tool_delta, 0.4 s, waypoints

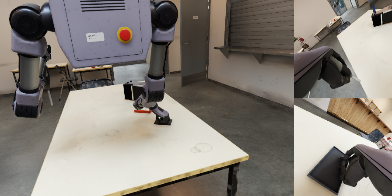R 67 592 1139, -2 100 4, 97 3 -24, 0, tips 16 41 107, 21 52 108, 5 44 67, -12 41 59, -27 39 54. L -593 225 1042, 0 100 0, 29 0 -96, 25, tips 15 -21 124, 22 -62 125, 5 -60 125, -12 -43 56, -28 -40 51. Base. Camera 591, -2 33 94, 100 7 0

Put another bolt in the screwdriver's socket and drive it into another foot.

R501499494t501501500i500498499m500500499r500500500l500501499 L500500499500500500485t504459484i498520491m500521488r500500500l500501501
